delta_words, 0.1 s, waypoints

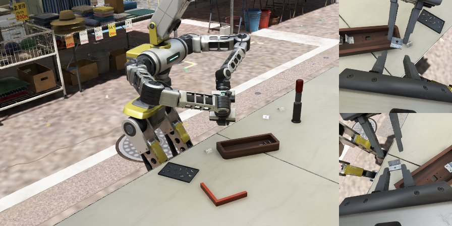R 193 804 1537, 10 74 67, 98 3 -19, 29. L 200 802 1596, -9 72 -69, -99 2 15, 42. Base. Camera 930, -3 43 90, 100 6 0

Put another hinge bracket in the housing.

R right 30 down 5 near 15 tipnear 9 cw 14 tipleft 12 close 3 L right 44 up 1 away 43 tipaway 7 cw 2 tipright 2 close 1 B500500500
